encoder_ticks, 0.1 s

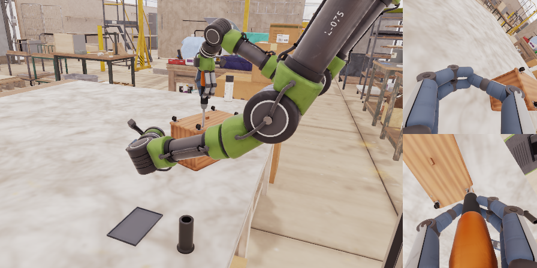R joints -12 21 97 -24 -85 -146, 626 -152 321, 1 0 -100, -89 46 -1, 19, tips 0 -18 144, 12 20 147, -12 17 146. L joints 7 17 51 99 -68 17, 701 130 189, 81 -40 -42, -17 -86 49, 0, tips 0 4 129, 12 -3 130, -12 -5 131. Torso joints 776. Base. Camera 69 776 565, 48 -80 -35, -85 -53 4
1912,2283,3151,1772,1085,389,19,0,-18,144,12,20,147,-12,17,146,2133,2244,2631,3170,1276,2240,0,0,4,129,12,-3,130,-12,-5,131,776,0,0,2048

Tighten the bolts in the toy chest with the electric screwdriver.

1910,2284,3151,1772,1083,390,4,0,2,136,12,1,140,-12,1,140,2133,2243,2631,3170,1276,2239,0,0,4,129,12,-2,129,-12,-3,131,777,0,0,2048
